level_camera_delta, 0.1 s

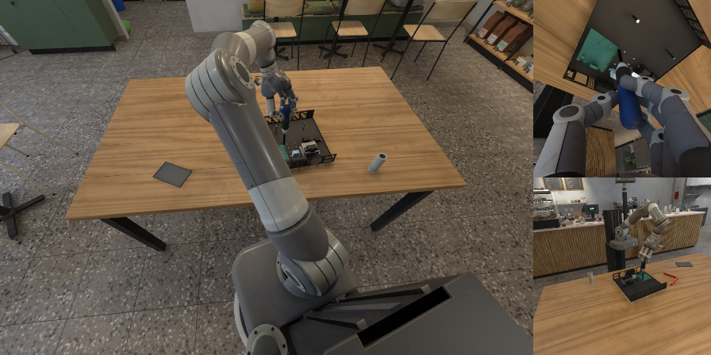R 72 566 682, 34 93 -15, 68 -13 72, 25, tips 0 -16 174, 30 5 173, 0 32 180, -30 9 175. Base. Head -22 57. Camera 781, 0 84 55, 100 0 0

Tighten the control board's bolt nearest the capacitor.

R501502500500500500485t500518492i500500500m500468489r500496498 E500500
